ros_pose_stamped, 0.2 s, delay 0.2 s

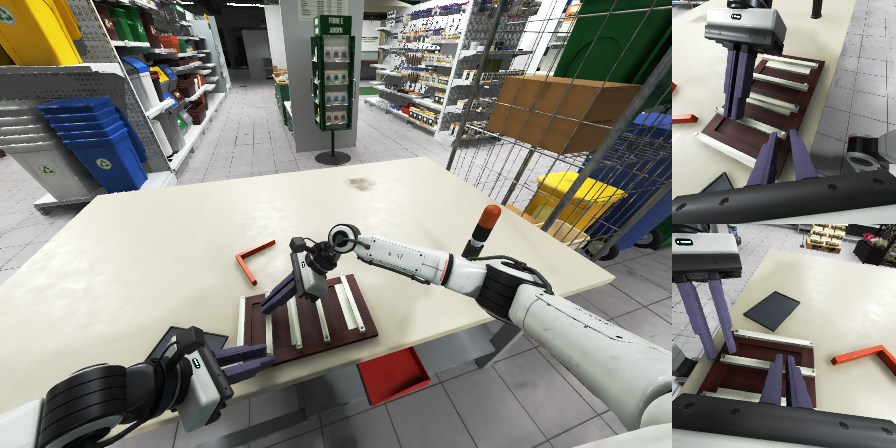R 495 51 38, -1 75 -66, 100 1 0, 7. L 383 65 32, 33 -59 -74, -87 -49 0, 21. Base. Head -16 38. Camera 152 -24 530, 76 -22 -61, -27 -96 0
right_pose: {position: {x: 0.4947, y: 0.0509, z: 0.0379}, orientation: {x: -0.641, y: -0.648, z: -0.290, w: 0.292}}
right_gripper: {position: 0.0070}
left_pose: {position: {x: 0.3830, y: 0.0655, z: 0.0322}, orientation: {x: 0.805, y: -0.470, z: 0.313, w: 0.182}}
left_gripper: {position: 0.0209}
base: {forward: 0.0000, left: 0.0000, turn_left: 0.000}
head: {pan: -0.278, tilt: 0.662}

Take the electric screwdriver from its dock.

right_pose: {position: {x: 0.4932, y: 0.0433, z: 0.0551}, orientation: {x: -0.648, y: -0.646, z: -0.286, w: 0.286}}
right_gripper: {position: 0.0470}
left_pose: {position: {x: 0.3853, y: 0.0743, z: 0.0521}, orientation: {x: 0.805, y: -0.470, z: 0.312, w: 0.182}}
left_gripper: {position: 0.0212}
base: {forward: 0.0000, left: -0.0001, turn_left: 0.000}
head: {pan: -0.276, tilt: 0.662}
